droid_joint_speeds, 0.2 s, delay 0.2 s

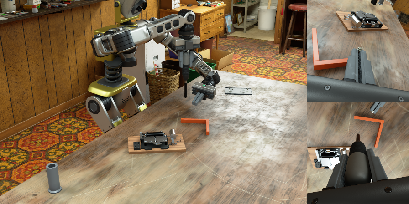R joints 110 34 -88 91 -73 103 -78, 451 -141 304, 0 0 -100, 67 74 0, 32. L joints 42 27 -57 85 -67 48 -65, 454 -47 88, 0 -95 -31, -99 -3 10, 2. Torso joints 362. Base. Camera 1278 -1694 853, -50 78 -38, 84 53 -2

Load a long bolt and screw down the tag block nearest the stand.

[0.00, 0.00, 0.00, 0.00, 0.00, 0.00, 0.00, 1.00, -0.03, -0.36, 0.00, -0.27, 0.00, -0.09, -0.28, 1.00, 0.000, 0.000, 0.000, 0.00]
